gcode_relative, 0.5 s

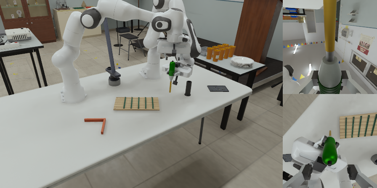R 519 160 350, 0 0 -100, -64 -77 0, 64. L 520 158 248, 34 -94 2, 94 34 0, 36. Camera 1429 -676 786, -73 48 -49, 55 83 0

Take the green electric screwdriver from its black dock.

T1 G91 G1 X0.3 Y0.5 Z-37.6
T2 G91 G1 X0.0 Y0.0 Z0.0 A0.0 B0.0 C0.0 S0.4
